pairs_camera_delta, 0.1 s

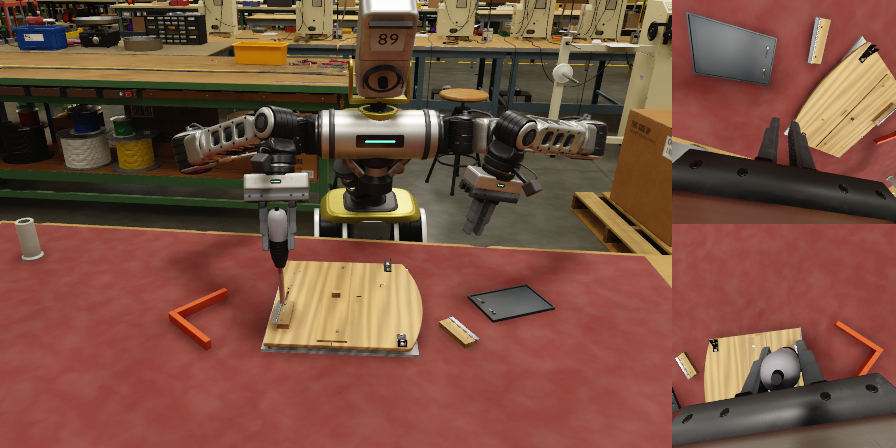R -100 34 954, 3 100 -1, -100 3 -3, 33. L 276 8 1094, -27 87 42, -92 -10 -39, 14. Base. Camera 628, 0 -91 -42

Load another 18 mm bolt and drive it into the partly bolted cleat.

R: position x=-3 y=+4 z=+1 rotation rx=+0.0 ry=+0.2 rz=+0.7 grip=-9 | L: position x=+16 y=-19 z=+13 rotation rx=-11.1 ry=+18.0 rz=-2.1 | base forward=+0 left=+0 turn_left=+0.0
